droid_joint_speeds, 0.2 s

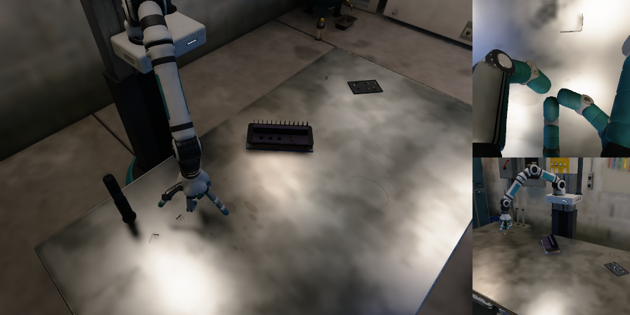R joints 26 57 82 -2 38 -150, 624 -277 87, 3 -5 -100, -59 81 -6, 14, tips 0 -15 130, 108 -35 134, 9 12 130, -9 13 130, -108 -35 134. Torso joints 755. Base. Camera 1119 -578 973, -46 46 -76, 72 70 -1

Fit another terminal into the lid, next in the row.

[0.34, 0.34, -0.66, 0.14, 0.37, -0.42, 1.00, 0.000, 0.024, -0.014, -0.017, 0.007, 0.015, -0.014, -0.018, -0.014, 0.013, -0.018, -0.013, 0.019, 0.005, 0.013, 0.000, 0.000, 0.000, 0.00]
